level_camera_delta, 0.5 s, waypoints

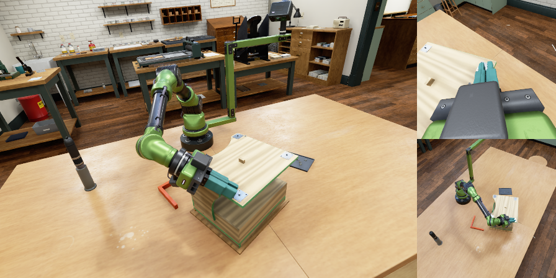R 21 370 388, 84 47 -26, -29 0 -96, 6. Camera 1350, -4 50 86, 100 9 0

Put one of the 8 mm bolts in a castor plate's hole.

R500500500500500500515
